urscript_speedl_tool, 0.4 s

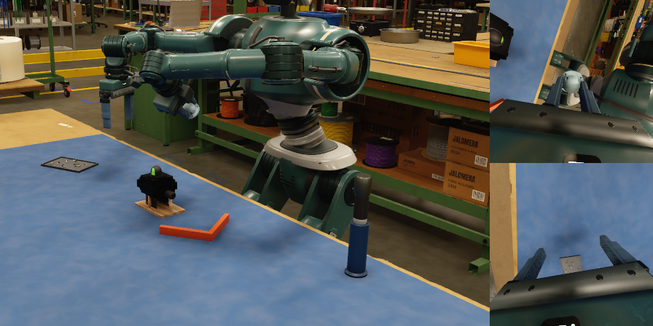R -354 438 1805, 0 100 0, -37 0 -93, 104. L -136 351 1595, 29 59 75, 39 -79 47, 31. Base. Camera 1377, 1 30 96, 100 -2 0

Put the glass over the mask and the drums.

speedl(in_tool([0.000, 0.000, 0.000, 0.00, 0.00, 0.00]), a=5) # right
rq_move(15) # right
speedl(in_tool([0.079, -0.209, 0.071, 1.36, -0.48, 0.39]), a=5) # left
rq_move(255) # left
set_base([0.000, 0.000, 0.000])
